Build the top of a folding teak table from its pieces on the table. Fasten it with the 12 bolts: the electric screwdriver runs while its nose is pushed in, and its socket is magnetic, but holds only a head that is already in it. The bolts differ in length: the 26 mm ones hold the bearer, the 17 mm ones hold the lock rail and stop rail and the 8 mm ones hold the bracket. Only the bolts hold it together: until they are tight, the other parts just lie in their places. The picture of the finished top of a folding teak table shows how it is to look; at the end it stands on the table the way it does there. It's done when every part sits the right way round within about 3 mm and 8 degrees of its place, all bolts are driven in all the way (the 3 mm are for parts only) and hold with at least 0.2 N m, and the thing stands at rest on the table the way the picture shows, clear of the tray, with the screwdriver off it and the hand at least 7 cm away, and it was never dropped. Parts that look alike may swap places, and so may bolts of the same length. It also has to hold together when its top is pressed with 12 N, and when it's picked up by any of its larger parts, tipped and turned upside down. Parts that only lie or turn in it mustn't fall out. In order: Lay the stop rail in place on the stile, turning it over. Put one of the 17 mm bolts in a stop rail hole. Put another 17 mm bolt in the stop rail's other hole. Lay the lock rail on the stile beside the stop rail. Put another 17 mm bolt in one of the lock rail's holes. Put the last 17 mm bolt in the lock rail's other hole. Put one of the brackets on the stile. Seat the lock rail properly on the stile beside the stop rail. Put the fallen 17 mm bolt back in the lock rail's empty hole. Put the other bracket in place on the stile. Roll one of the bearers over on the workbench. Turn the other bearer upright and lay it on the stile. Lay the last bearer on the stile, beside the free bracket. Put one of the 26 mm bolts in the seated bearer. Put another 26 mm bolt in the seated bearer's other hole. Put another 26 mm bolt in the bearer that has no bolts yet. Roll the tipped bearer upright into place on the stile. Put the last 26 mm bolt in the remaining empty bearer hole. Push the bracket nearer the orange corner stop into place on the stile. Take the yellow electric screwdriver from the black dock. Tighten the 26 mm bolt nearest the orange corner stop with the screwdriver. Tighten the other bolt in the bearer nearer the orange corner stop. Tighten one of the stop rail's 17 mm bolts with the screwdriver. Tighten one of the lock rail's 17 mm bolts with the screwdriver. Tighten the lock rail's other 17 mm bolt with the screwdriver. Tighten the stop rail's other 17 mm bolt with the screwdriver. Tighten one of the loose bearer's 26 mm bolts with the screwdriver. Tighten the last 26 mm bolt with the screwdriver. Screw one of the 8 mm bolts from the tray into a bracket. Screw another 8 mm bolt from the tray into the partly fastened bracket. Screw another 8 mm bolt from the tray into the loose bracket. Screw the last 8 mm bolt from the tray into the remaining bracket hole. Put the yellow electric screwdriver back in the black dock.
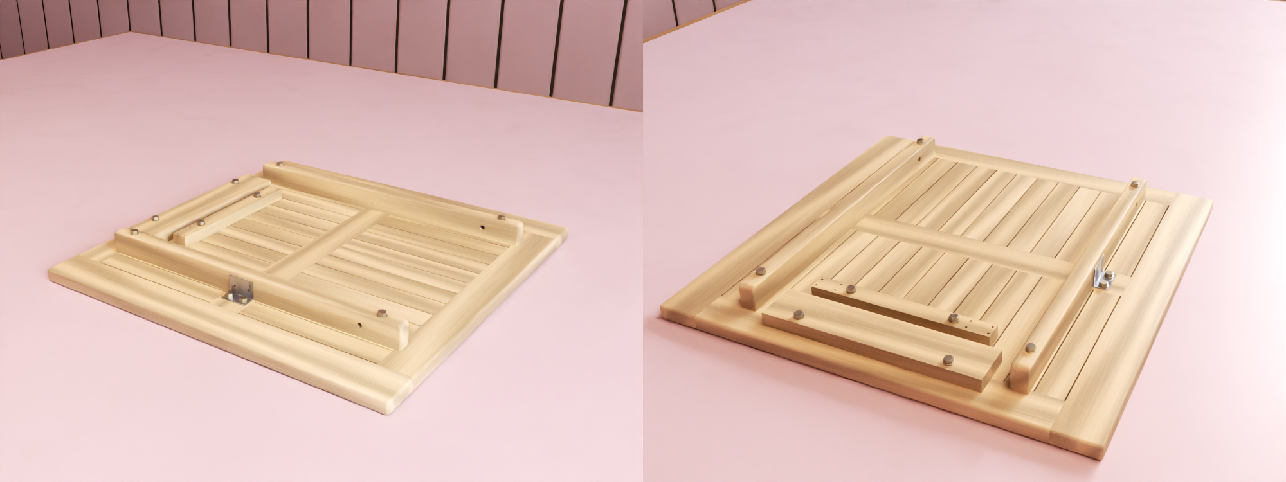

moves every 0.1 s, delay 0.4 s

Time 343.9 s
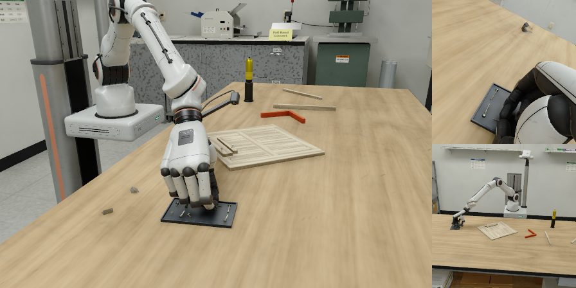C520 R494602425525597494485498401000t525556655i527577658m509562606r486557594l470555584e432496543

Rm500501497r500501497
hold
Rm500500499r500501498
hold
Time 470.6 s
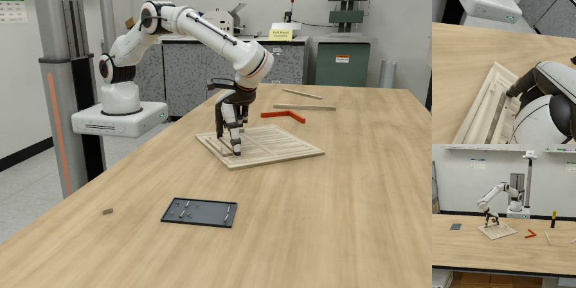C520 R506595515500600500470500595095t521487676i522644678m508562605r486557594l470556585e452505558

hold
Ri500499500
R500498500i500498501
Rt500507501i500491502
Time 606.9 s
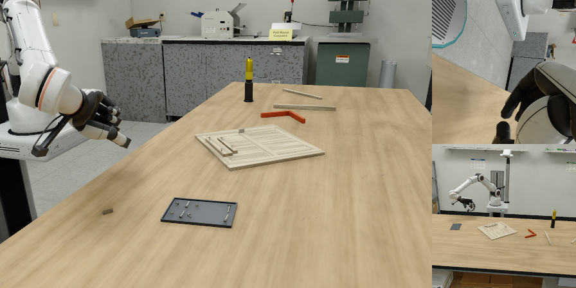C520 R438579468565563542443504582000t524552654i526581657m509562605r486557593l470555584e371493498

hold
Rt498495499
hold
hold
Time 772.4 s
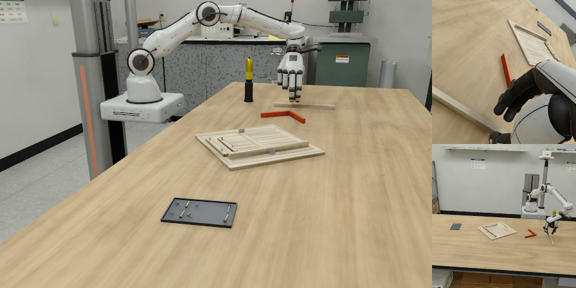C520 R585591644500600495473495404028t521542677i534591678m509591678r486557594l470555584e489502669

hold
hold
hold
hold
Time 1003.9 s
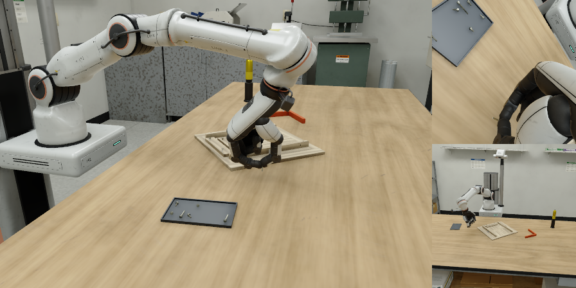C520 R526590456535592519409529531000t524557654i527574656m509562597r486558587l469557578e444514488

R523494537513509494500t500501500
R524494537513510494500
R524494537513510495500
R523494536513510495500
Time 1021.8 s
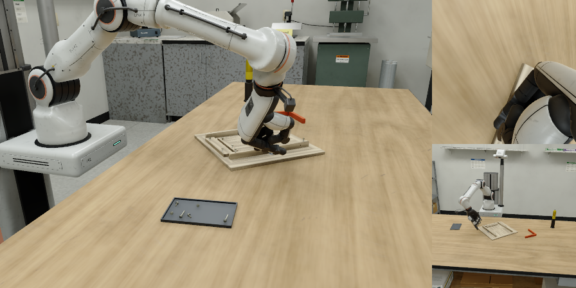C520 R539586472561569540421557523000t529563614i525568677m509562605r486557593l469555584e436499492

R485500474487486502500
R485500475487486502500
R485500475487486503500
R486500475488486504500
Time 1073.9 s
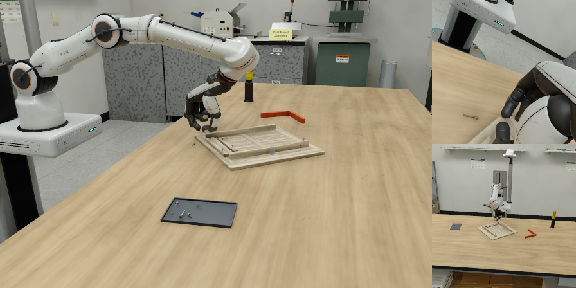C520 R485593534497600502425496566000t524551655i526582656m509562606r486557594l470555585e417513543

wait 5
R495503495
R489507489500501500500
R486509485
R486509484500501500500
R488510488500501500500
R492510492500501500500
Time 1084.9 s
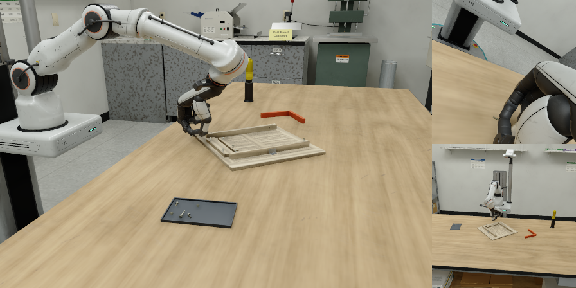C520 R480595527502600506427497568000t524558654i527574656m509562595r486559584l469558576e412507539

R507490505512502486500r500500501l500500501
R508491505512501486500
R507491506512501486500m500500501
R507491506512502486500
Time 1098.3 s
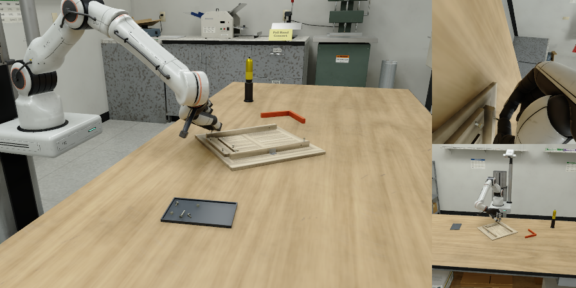C520 R495591538561560552433504574000t524558654i527574656m509562599r486558588l470557580e402499529

R497501498507500494500
R498501499
hold
R500499500500500500500
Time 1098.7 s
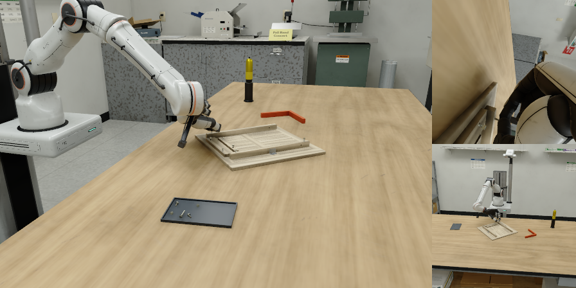C520 R495592538564552556433502574000t524558654i527574657m509562599r486558588l470557580e402501527

hold
hold
hold
hold
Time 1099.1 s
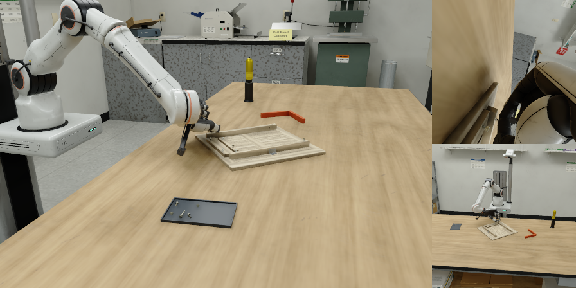C520 R494592537567545559433501574000t524558654i527574657m509562599r486558588l470557580e402503524

hold
hold
hold
hold
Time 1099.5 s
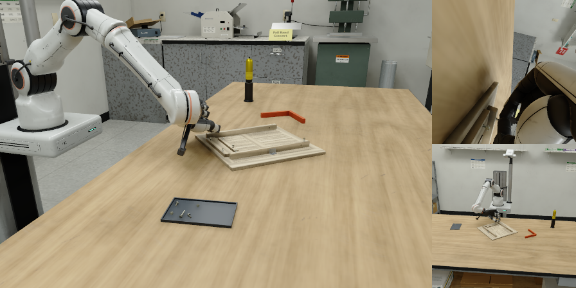C520 R494592537567545559433501574000t524558654i526574657m509562599r486557588l470557580e402503524

hold
hold
hold
hold
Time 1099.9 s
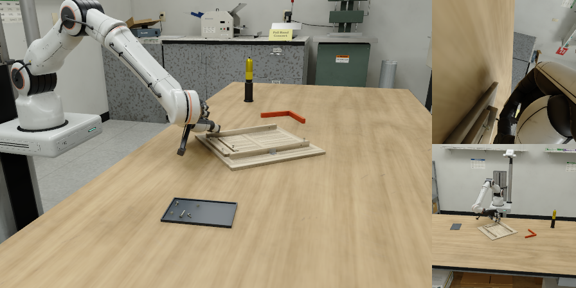C520 R494592537567545559433501574000t524558654i526574657m509562599r486557588l470557580e402503524

hold
hold
hold
hold
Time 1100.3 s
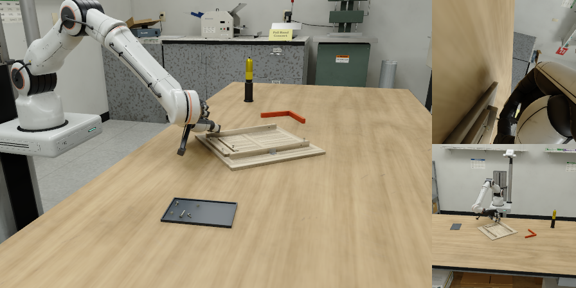C520 R494592537567545559433501574000t524558654i526574657m509562599r486557589l469557580e402503524

hold
hold
hold
hold
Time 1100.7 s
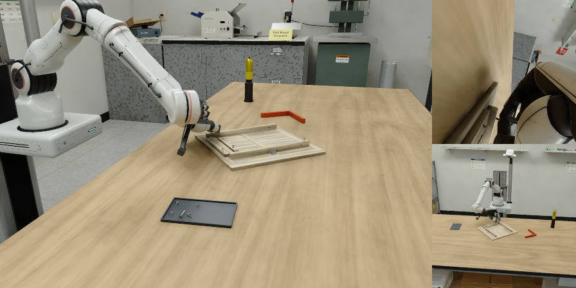C520 R494592537567545559433501574000t524558655i526574657m509562599r486557589l469557580e402503524

hold
hold
hold
hold
hold
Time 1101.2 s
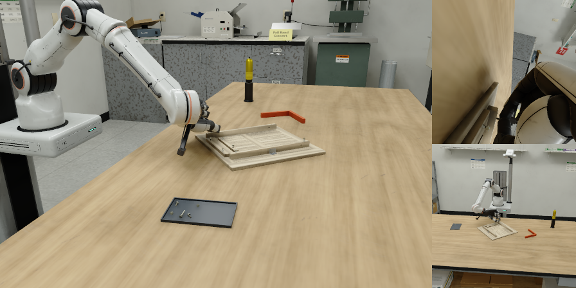C520 R494592537567545559433501574000t524558654i527574657m509562599r486557588l470557580e402503524

hold
hold
hold
hold
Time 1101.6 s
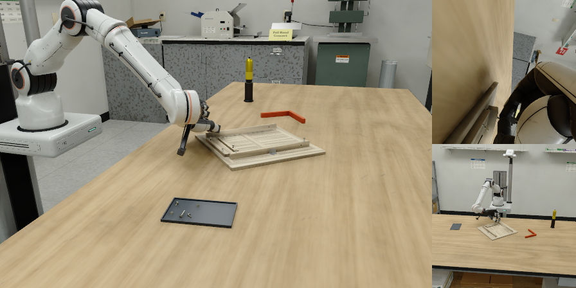C520 R494592537567545559433501574000t524558654i526574657m509562599r486557588l469557580e402503524

hold
hold
hold
hold
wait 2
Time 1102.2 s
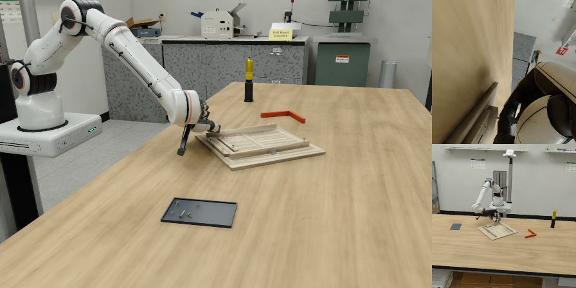C520 R494592537567545559433501574000t524558654i526574657m509562599r486557588l470557580e402503524

hold
hold
hold
hold
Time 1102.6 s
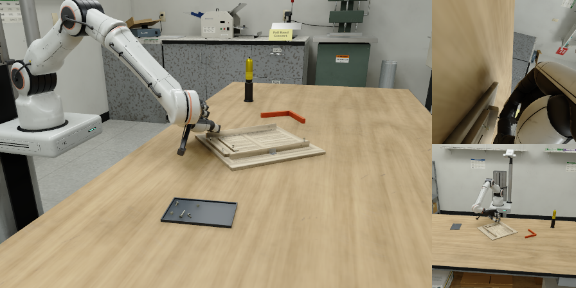C520 R494592537567545559433501574000t524558654i526574657m509562599r486557588l470557580e402503524

hold
hold
hold
hold
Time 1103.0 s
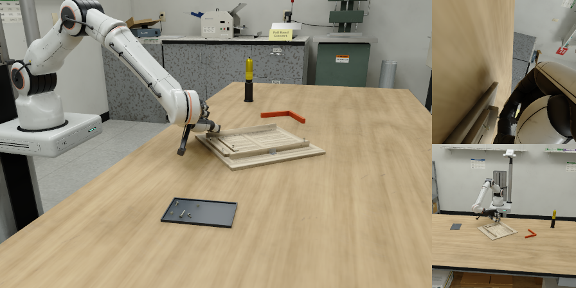C520 R494592537567545559433501574000t524558654i526574657m509562599r486557589l469557580e402503524

hold
R499500500
hold
R499500500
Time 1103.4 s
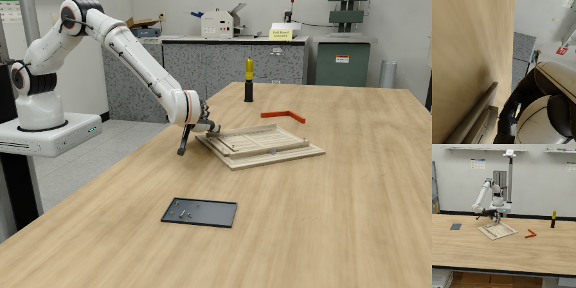C520 R494592537567545559433501574000t524558654i526574657m509562599r486557588l470557580e402503524

hold
hold
hold
hold
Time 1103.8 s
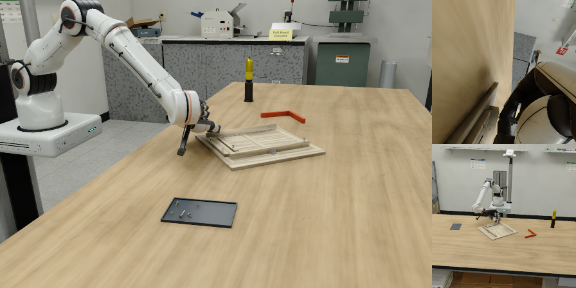C520 R494592537567545559433501574000t524558654i526574657m509562599r486557588l470557580e402503524

hold
hold
hold
hold
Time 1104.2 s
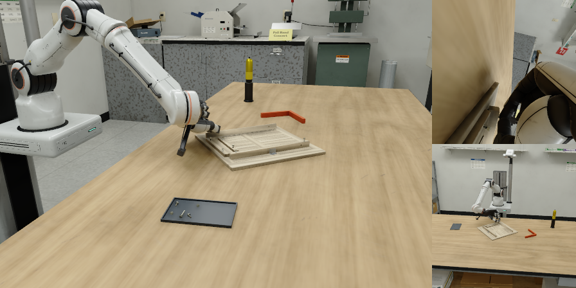C520 R494592537567545559433501574000t524558654i526574657m509562599r486557588l470557580e402503524

hold
Rt500499500i500500499m500500502r500500501l501499501
Rt500497500i500503500m499499504r500500504l501499503
Rt500496500i499505500m499500506r500500505l500499504
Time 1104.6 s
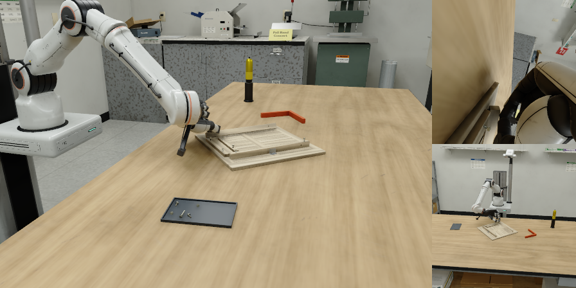C520 R494592537567545559433501574000t524558654i526574657m509562599r486557588l470557580e402503524

Rr500500503
Rm500500502r500500502
Rt500497500i499503500
Ri500502500
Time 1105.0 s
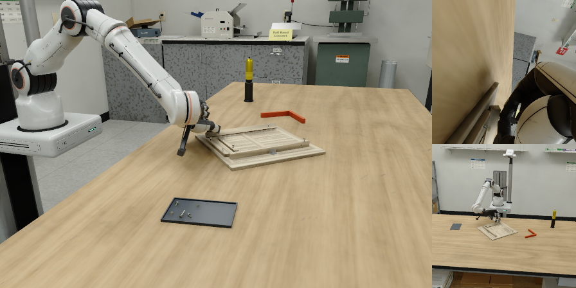C520 R494592537567545559433501574000t524557654i526575656m509562601r486557590l470556581e402503524

hold
hold
hold
hold
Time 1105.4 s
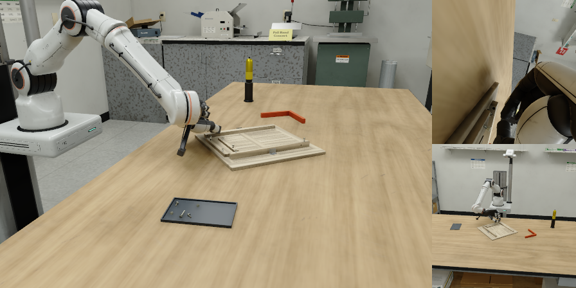C520 R494592537567545559433501574000t524554654i526580657m509562605r486557594l470556584e402503524

hold
hold
hold
R498497499
R497493498
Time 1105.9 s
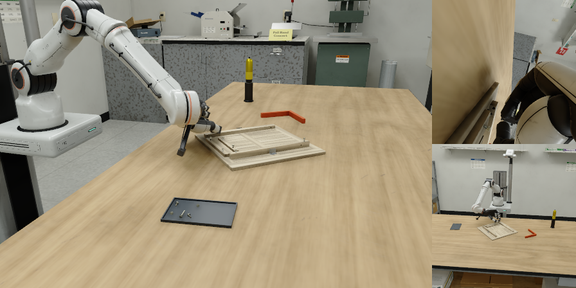C520 R494592537567545559433501574000t524552654i526581657m509562605r486557594l470556584e402503524

R497489497
R497486498
R498484498
R498484498
R499489499
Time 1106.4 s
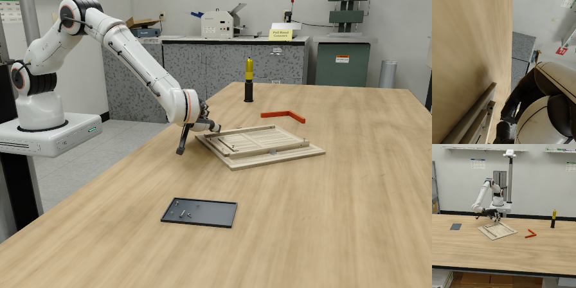C520 R494590536567545559433501574000t524552654i526581657m509562605r486557594l470556584e402503524

R499494500
hold
hold
hold
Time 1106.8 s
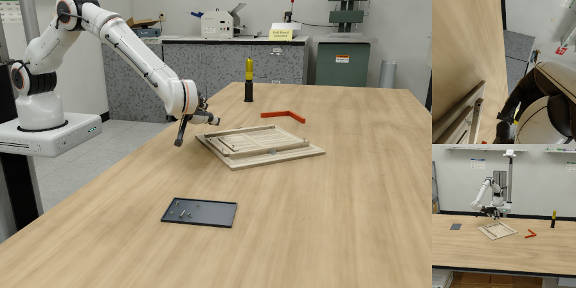C520 R493584535567545559433501574000t524552654i526581657m509562605r486557594l470556584e400500525

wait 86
R499493500
R499486500
R499487500
hold
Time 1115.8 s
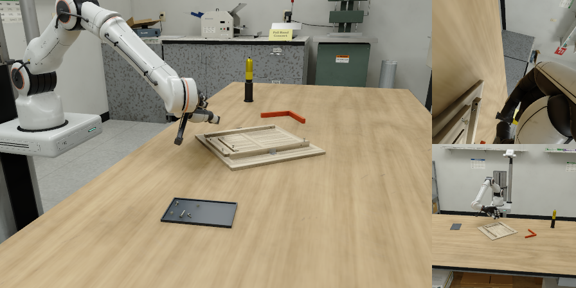C520 R493584535567545559433501574000t524552654i526581657m509562605r486557594l470556584e400499525

R500499501
hold
hold
hold
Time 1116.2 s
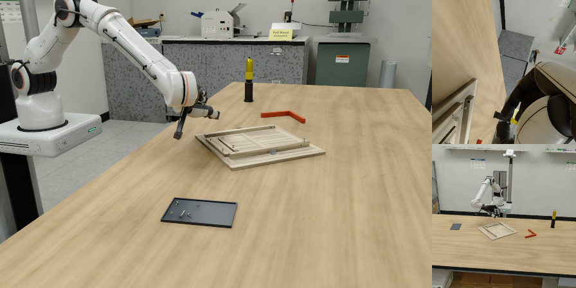C520 R493579535567545559433501574000t524552654i526581657m509562605r486557594l470556584e399497526

Rt500501499i500499503
Rt501506491i499495511
Rt503510479i499489518
Rt504509469i499488515l499500500
Rt504505473
Rt502501485
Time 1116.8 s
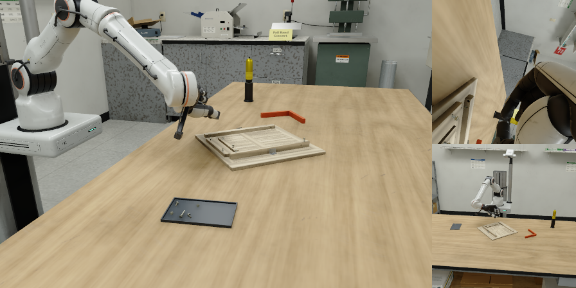C520 R493580535567545559433501574000t524552654i526581659m509562605r486557594l470556584e399498526

Rt501500492i500499500
Rt500499494i500499500
Rt501500495
hold
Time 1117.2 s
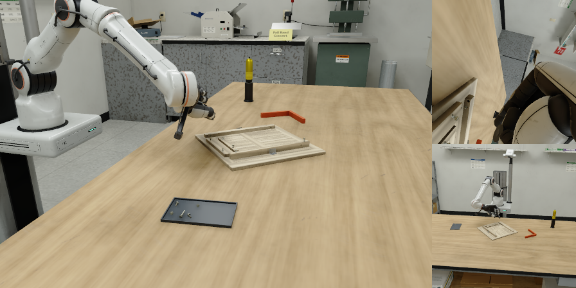C520 R493580535567545559433501574000t529563621i524569677m509562605r486557594l469555584e399498526

hold
hold
hold
R499499501499499500500
R499498502497497500500
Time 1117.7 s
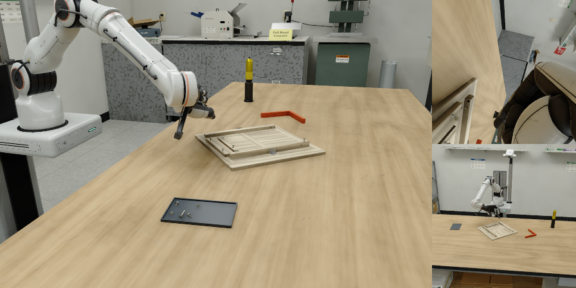C520 R493580535567545559433501574000t530563614i524568677m509562605r486557594l469556584e399498526

R498497504494493501500
R498496506492491502500
R498496507490488502500
R498496508489486502500
R499496508488486502500
R499497507488486501500
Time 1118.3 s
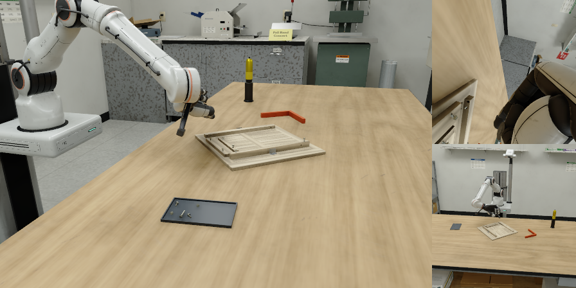C520 R492579536563548561429504571000t530563614i524568677m509562605r486557594l469556584e399497527

R499497506488485501500
R499498505488485501500
R499498504488485501500
R499499504489486501500
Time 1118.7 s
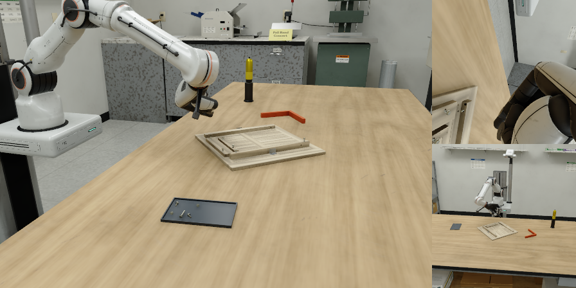C520 R491578539550560563417512555000t530563614i524568677m509562605r486557594l469556584e403498531

R500498503489485501500
R500499502489485501500
R501499502489485500500
R502499502489485500500
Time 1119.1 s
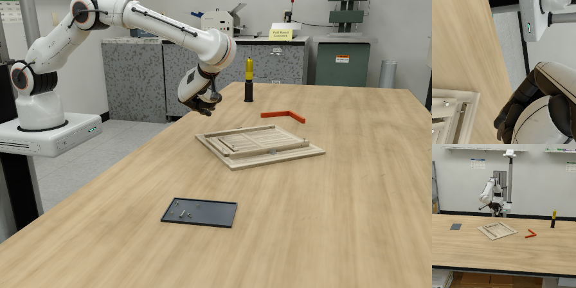C520 R490578541535571560407519532000t530563614i524568677m509562605r486557594l469556584e407500536

R502499501489485501500
R502500500489484500500
R503500500489484500500
R504500500490484500500
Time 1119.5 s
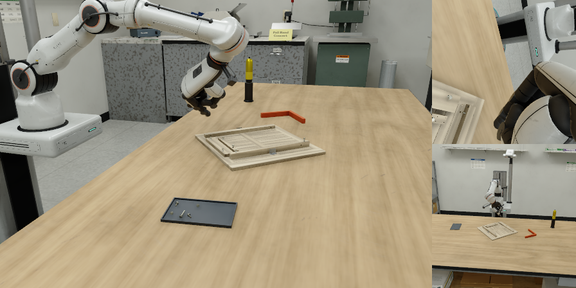C520 R490578541522581554403522507000t530563614i524568677m509562605r486557594l469556584e411503542

R505501500490485500500
R505501500490485500500
R506500501489484499500
R507500500489484499500
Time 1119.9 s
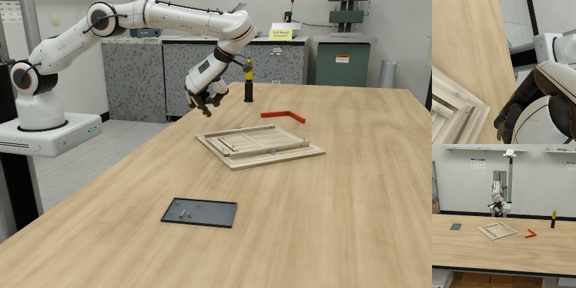C520 R491578541510589544404521480000t530563614i524568677m509562605r486557594l469556584e414506548

R508500500490484500500
R508501500490484500500
R509502501490485499500
R510501501490484499500
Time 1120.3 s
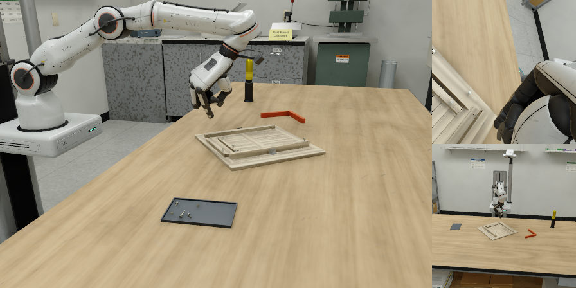C520 R493579540501595532412516455000t530563614i524568677m509562605r486557594l469556584e417508554

R510501502491484499500
R511501502491484499500
R512501502490484499500
R512501503490484499500
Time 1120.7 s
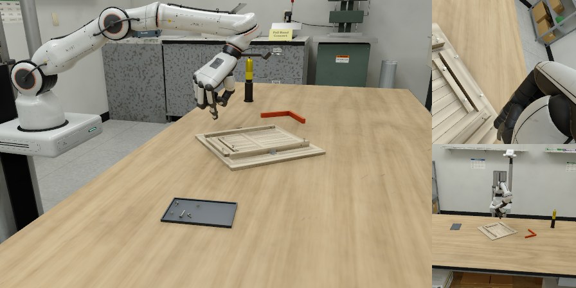C520 R496580539495598519424509436000t530563614i524568677m509562605r486557594l469556584e418508561

R512502505491484499500
R512502505491485499500
R512502506490484498500
R513502506490484498500
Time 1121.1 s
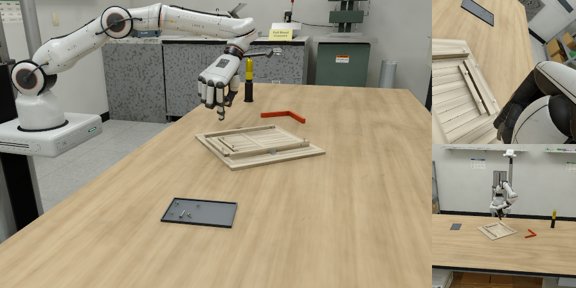C520 R502581539492600502445497417000t530563614i524568677m509562605r486557594l469556584e418508567

R513502508491484499500
R513503509491484499500
R514503509491484499500
R514503510491484499500
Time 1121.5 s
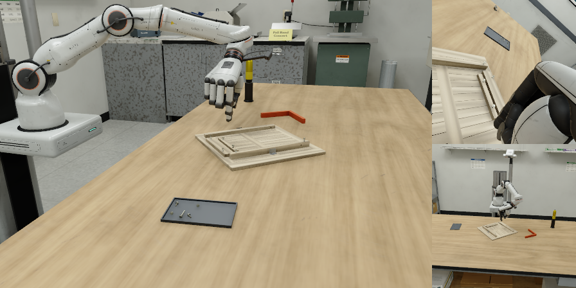C520 R508582541494599486466485407000t530563614i524568677m509562605r486557594l469556584e416506573

R513504511490484499500
R513504512490484498500
R513505513491484498500
R513505513491485499500
